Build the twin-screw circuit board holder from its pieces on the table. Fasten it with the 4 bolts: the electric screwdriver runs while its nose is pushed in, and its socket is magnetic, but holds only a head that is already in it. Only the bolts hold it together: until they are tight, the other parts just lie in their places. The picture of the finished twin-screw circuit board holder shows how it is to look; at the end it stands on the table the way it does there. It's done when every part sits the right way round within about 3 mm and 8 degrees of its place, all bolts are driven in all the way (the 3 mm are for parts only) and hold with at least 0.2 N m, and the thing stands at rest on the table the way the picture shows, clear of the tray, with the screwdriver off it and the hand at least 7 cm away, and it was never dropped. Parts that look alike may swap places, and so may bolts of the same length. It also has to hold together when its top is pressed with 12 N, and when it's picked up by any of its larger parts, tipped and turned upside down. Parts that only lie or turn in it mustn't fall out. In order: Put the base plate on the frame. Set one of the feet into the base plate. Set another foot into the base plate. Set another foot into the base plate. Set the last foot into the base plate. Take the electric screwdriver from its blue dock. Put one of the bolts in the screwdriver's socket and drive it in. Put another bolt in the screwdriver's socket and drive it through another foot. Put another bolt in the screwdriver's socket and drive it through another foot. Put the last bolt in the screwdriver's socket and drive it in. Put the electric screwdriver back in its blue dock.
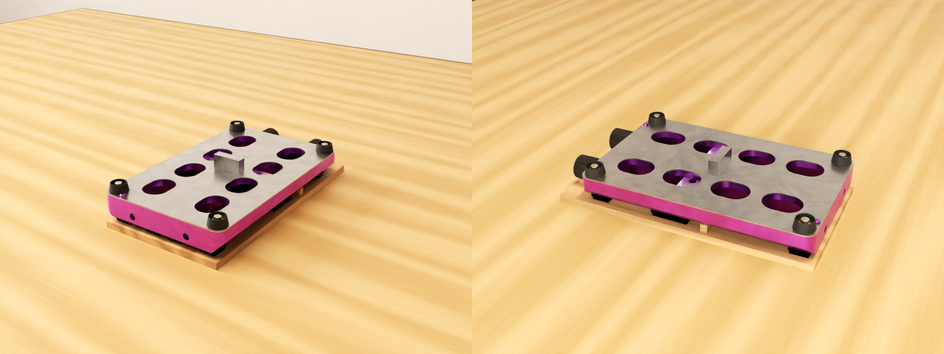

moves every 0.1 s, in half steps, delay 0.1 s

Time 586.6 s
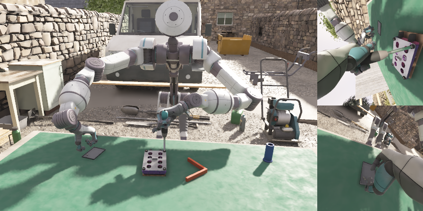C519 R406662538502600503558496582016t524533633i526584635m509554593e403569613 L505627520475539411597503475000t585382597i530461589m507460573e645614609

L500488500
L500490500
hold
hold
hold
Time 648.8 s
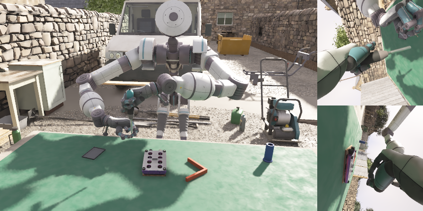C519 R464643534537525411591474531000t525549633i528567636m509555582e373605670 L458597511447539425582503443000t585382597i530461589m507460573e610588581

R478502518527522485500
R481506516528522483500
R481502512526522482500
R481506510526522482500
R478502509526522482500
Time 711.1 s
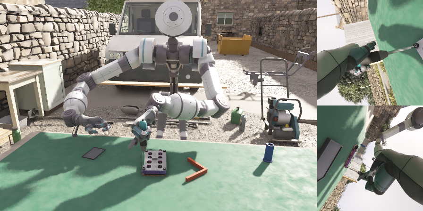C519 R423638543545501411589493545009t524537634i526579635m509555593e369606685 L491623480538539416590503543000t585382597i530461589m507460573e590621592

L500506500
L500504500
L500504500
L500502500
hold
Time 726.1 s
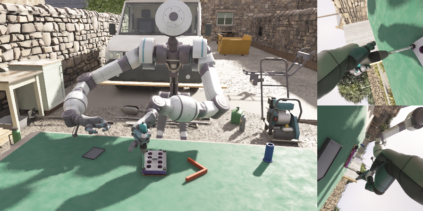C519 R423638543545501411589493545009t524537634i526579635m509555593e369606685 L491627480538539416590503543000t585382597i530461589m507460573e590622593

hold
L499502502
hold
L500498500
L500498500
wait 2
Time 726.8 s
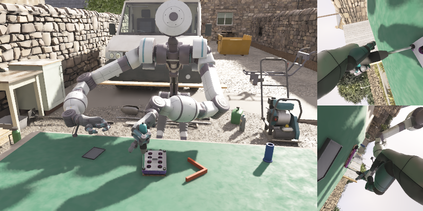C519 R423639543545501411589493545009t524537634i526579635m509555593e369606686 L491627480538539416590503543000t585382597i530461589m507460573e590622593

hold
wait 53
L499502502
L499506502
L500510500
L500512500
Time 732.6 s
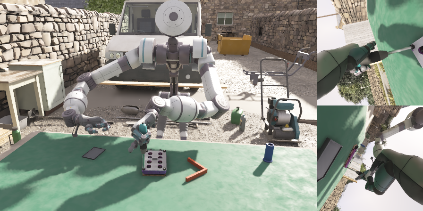C519 R423638543545501411589493545009t524537634i526579635m509555593e369606685 L491627480538539416590503543000t585382597i530461589m507460573e590623593

hold
L501508498
L501508498
L501508498
hold
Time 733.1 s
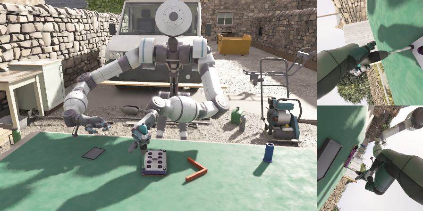C519 R423638543545501411589493545009t524537634i526579635m509555593e369606685 L491628480538540417590503543000t585382597i530461589m507460573e590623593

L501510498
hold
hold
hold
L499508497
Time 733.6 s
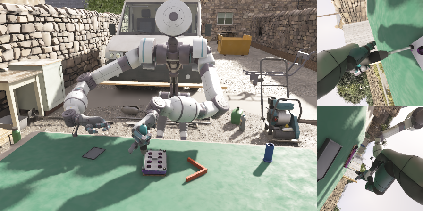C519 R423638543545501411589493545009t524537634i526579635m509555593e369606685 L491629480538540417590503543000t585382597i530461589m507460573e590623594

hold
hold
L501510498
L503510499
hold
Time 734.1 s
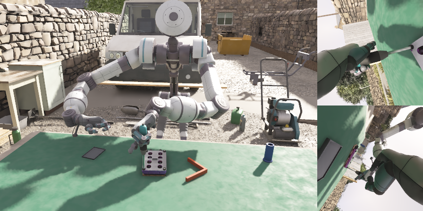C519 R423638543545501411589493545009t524537634i526579635m509555593e369606685 L491629479538540417590503543000t585382597i530461589m507460573e589623593

hold
L502508501
L501510503
hold
L500510500498500499500
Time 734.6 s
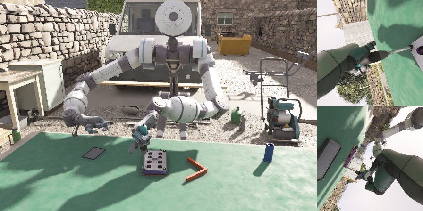C519 R423638543545501411589493545009t524537634i526579635m509555593e369606685 L491629480538541417590503543000t585382597i530461589m507460573e590623594

hold
L497510501
hold
hold
hold
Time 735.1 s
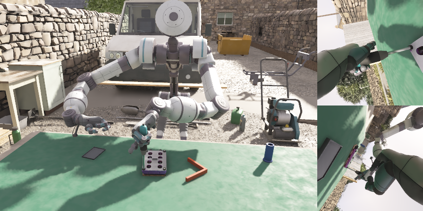C519 R423638543545501411589493545009t524537634i526579635m509555593e369606685 L491629480538540417590503543000t585382597i530461589m507460573e590623594

L498510499
hold
L498510499
hold
L498510499
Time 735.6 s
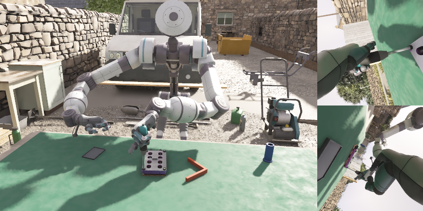C519 R423638543545501411589493545009t524537634i526579635m509555593e369606685 L491629480538540417590503543000t585382597i530461589m507460573e589623594

L499510497
hold
L500510500
hold
L502510501
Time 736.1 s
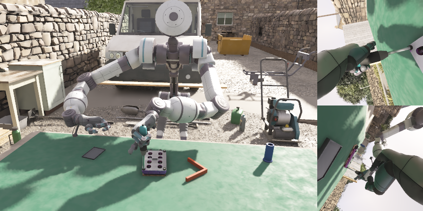C519 R423638543545501411589493545009t524537634i526579635m509555593e369606685 L491630480538540417591503542000t585382597i530461589m507460573e589623594

hold
L500510500
hold
hold
L500512500
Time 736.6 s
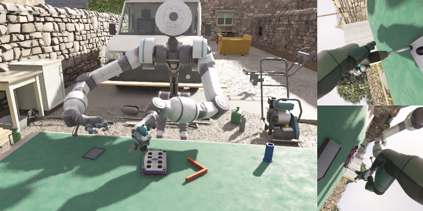C519 R423638543545501411589493545009t524537634i526579635m509555593e369606685 L491630480538540417590503543000t585382597i530462589m507460572e589623594

hold
hold
hold
hold
hold
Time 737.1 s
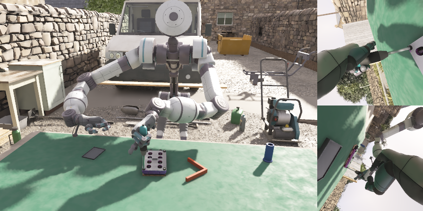C519 R423638543545501411589493545009t524537634i526579635m509555593e369606685 L491630480538540417590503543000t585382597i530462589m507460572e589624594

hold
hold
hold
L500512500
hold
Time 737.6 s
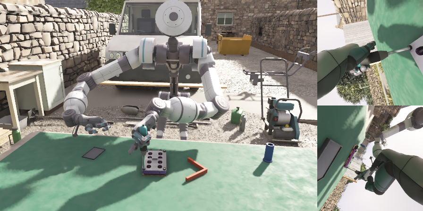C519 R423638543545501411589493545009t524537634i526579635m509555593e369606685 L491630480538540417590503543000t585382597i530462589m507460572e589624594

hold
hold
hold
hold
hold
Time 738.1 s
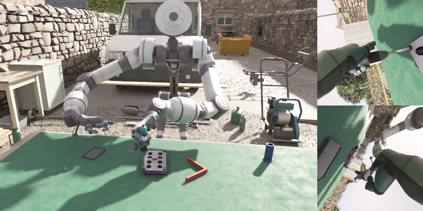C519 R423638543545501411589493545009t524537634i526579635m509555593e369606685 L491630480538540417590504543000t585382597i530462589m507460572e589624594

L500510500
hold
Le372642614
hold
hold
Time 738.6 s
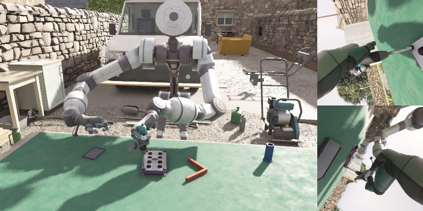C519 R424638543545501411589493545009t524537634i526579635m509555593e369606685 L489629480536541416591503541000t585382598i530462589m507460573e586627597

hold
hold
hold
hold
hold
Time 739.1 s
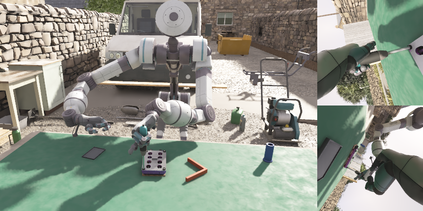C519 R424638543545501411589493545009t524537634i526579635m509555593e369606686 L491630480538541417590504543000t585382597i530462589m507460573e573641608

hold
hold
L500508500e510498497
L499504502e516492491
L499498502e521488489
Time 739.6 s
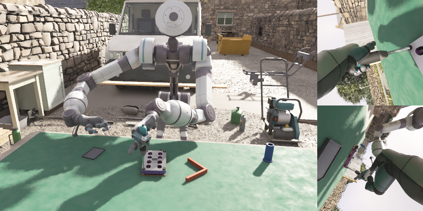C519 R423638543545501411589493545009t524537634i526579635m509555593e369606686 L491630480538540417590504543000t585382597i530462589m507460573e574641608

L499496502e517488489
L499490502
L499488502
L498480499
L498472499
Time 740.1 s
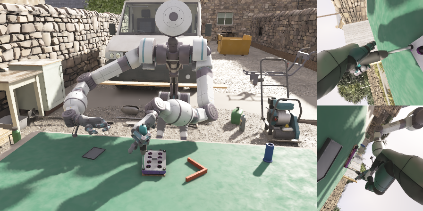C519 R423639542545501411589493545009t524537634i526579635m509555593e369606686 L491629480538539416590503543000t585382597i530461589m507460573e576638605

L500472500
L501486503
L502494501
L500494500
hold
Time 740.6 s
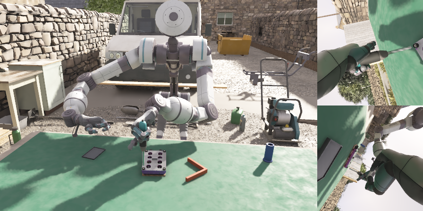C519 R423638543545501411589493545009t524537634i526579635m509555593e369606686 L491624480538539416590503543000t585382597i530461589m507460573e576637604

hold
hold
L499500502
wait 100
L502496501
L510490502
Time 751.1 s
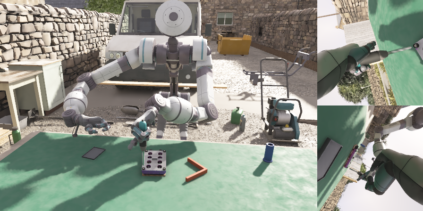C519 R423638543545501411589493545009t524537634i526579635m509555593e369606685 L491624480538539416590503543000t585382597i530461589m507460573e576637604

L519484505
L531476508e532494495
L543472512503498503500e552482486
L557466513504494506500e566478482
L572466514507492509500e556494498
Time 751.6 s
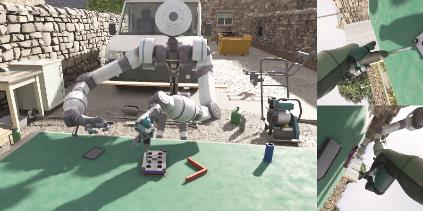C519 R423638543545501411589493545009t524537634i526579635m509555593e369606685 L496620481538539416590504543000t585382597i530461589m507460573e582635603

L586466515508490512500
L595464514510488514500
L599464514510488514500
L599466514510488514500
L603470515508488512500
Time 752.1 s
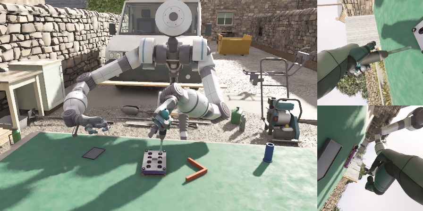C519 R423638543545501411589493545009t524537634i526579635m509555593e369606685 L517612485540548422586510550000t585382597i530461589m507460573e597635604

L604474518508488512500
L604476518507490509500
L604476520507492509500
L604478520505492508500
L606478520505492508500
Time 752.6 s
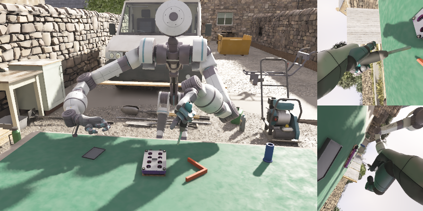C519 R423638543545501411589493545009t524537634i526579635m509555593e369606685 L542606489541555427581514557000t585382597i530461589m507460573e612636608

L606482520
L605484522503496503500
L602488523
L602492523
L606490520502500501500
